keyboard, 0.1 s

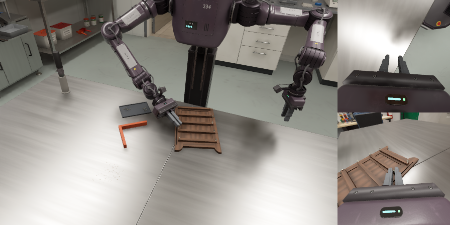R 71 687 830, 64 37 -67, -73 0 -69, 6. L 557 642 850, 0 100 -1, 3 1 100, 24. Base. Camera 1490, 3 60 80, 100 -4 0

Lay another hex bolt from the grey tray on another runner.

R> f1 x6
